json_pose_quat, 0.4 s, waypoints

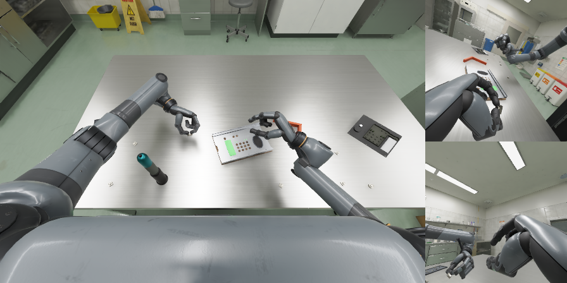R 447 -145 191, 23 90 -37, 67 13 73, 11, tips 17 27 123, 25 66 125, 6 44 75, -13 40 67. L 475 93 87, -85 -18 -50, -19 98 -4, 0, tips 17 -36 108, 25 -56 110, 6 -45 64, -14 -43 57. Base. Head 0 60. Camera 117 0 648, 50 0 -87, 0 -100 0
{"right": {"position": [0.447, -0.145, 0.191], "rotation": [0.115, -0.367, -0.743, -0.547], "gripper": 0.011, "thumb": [0.017, 0.027, 0.123], "index": [0.025, 0.066, 0.125], "middle": [0.006, 0.044, 0.075], "ring": [-0.013, 0.040, 0.067]}, "left": {"position": [0.475, 0.093, 0.087], "rotation": [0.497, 0.074, -0.862, 0.064], "gripper": 0.000, "thumb": [0.017, -0.036, 0.108], "index": [0.025, -0.056, 0.110], "middle": [0.006, -0.045, 0.064], "ring": [-0.014, -0.043, 0.057]}, "base": [0.000, 0.000, 0.000], "head": [-0.002, 1.046]}

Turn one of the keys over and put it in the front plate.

{"right": {"position": [0.449, -0.114, 0.181], "rotation": [0.045, -0.334, -0.752, -0.566]}, "left": {"position": [0.476, 0.056, 0.102], "rotation": [0.622, 0.221, -0.745, 0.100], "thumb": [0.018, -0.041, 0.106], "index": [0.025, -0.051, 0.106], "ring": [-0.013, -0.043, 0.056]}, "head": [-0.004, 1.046]}
